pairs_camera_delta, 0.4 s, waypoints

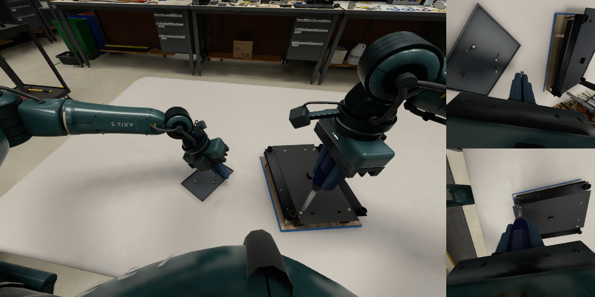R 197 55 357, 0 71 70, -9 -70 71, 29. L 3 76 539, 51 65 57, 83 -20 -51, 2. Base. Head 10 45. Camera 1252, 0 -71 -71

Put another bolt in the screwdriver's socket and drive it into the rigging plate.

R: position x=-1 y=-6 z=-4 rotation rx=+0.0 ry=+1.1 rz=+1.1 grip=-29 | L: position x=+24 y=-5 z=-16 rotation rx=+14.0 ry=+25.8 rz=+1.9 grip=-2
